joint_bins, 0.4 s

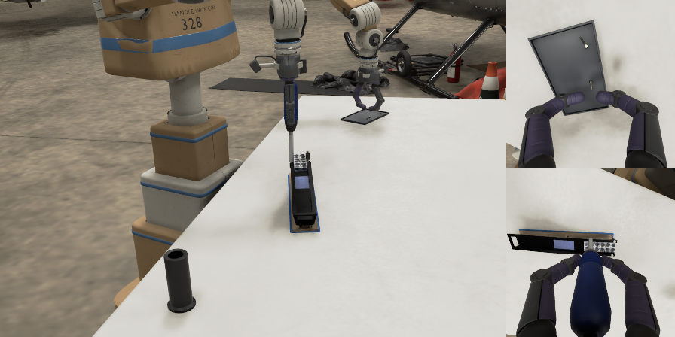R joints 102 14 -106 58 -84 15 14, 494 -223 179, 0 1 -100, -49 87 1, 26, tips 0 -21 145, 0 21 146. L joints 91 32 -125 66 -58 13 -74, 461 365 31, -1 0 -100, 92 -38 -1, 15, tips 0 16 129, 0 -16 131. Torso joints 497. Base. Camera 1106 -1340 558, -51 78 -37, 85 52 -6

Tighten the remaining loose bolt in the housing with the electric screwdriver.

143 127 117 146 133 142 145 22 128 128 128 128 128 128 127 129 128 129 129 127 128 31 128 128 128 128 128 128 130 128 128 128
